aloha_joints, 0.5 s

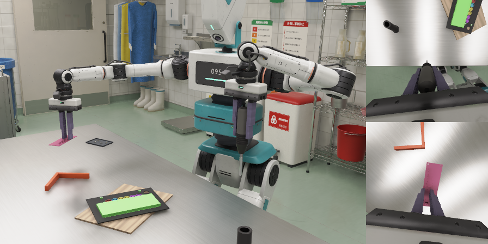R joints 71 70 -67 71 84 -92 -24, 473 -541 877, 2 3 -100, 40 -92 -2, 17. L joints 100 57 -77 112 104 -107 50, 400 262 1029, 0 0 -100, -14 -99 0, 38. Torso joints 334. Base. Camera 1488 824 1400, -78 -57 -27, -60 80 1
[1.749, 1.002, -1.352, 1.962, 1.807, -1.868, 0.868, 0.30, 1.241, 1.223, -1.178, 1.244, 1.464, -1.599, -0.414, 0.13, 0.334, 0.000, 0.000, 0.000]

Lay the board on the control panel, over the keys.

[1.751, 1.002, -1.350, 1.962, 1.809, -1.870, 0.869, 0.22, 1.245, 1.057, -1.180, 1.371, 1.418, -1.623, -0.732, 0.07, 0.334, 0.000, 0.000, 0.000]
